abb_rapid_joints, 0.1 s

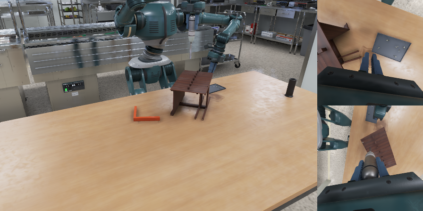R joints 115 8 -82 87 -65 102 -39, 382 34 416, 0 1 -100, 85 53 0, 34. L joints 81 65 -97 121 -89 68 -117, 359 207 132, -6 -27 -96, -16 95 -26, 9. Torso joints 403. Base. Camera 1476 -725 621, -79 41 -45, 46 89 0
T_ROB_R: MoveAbsJ [114.9,8.3,-81.6,86.9,-65.2,102.0,-38.6], vmax, fine, tool0;
T_ROB_R: g_MoveTo 34.2;
T_ROB_L: MoveAbsJ [81.2,64.9,-97.2,121.5,-89.2,67.9,-117.0], vmax, fine, tool0;
T_ROB_L: g_MoveTo 9.1;
Set_torso [403.0];
Set_base [0.0,0.0,0.0];

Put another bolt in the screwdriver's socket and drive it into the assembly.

T_ROB_R: MoveAbsJ [115.3,8.1,-81.3,86.4,-64.9,102.4,-38.7], vmax, fine, tool0;
T_ROB_R: g_MoveTo 0.0;
T_ROB_L: MoveAbsJ [79.5,61.6,-105.1,123.3,-106.7,64.5,-120.1], vmax, fine, tool0;
T_ROB_L: g_MoveTo 9.6;
Set_torso [399.1];
Set_base [-0.1,0.2,0.0];
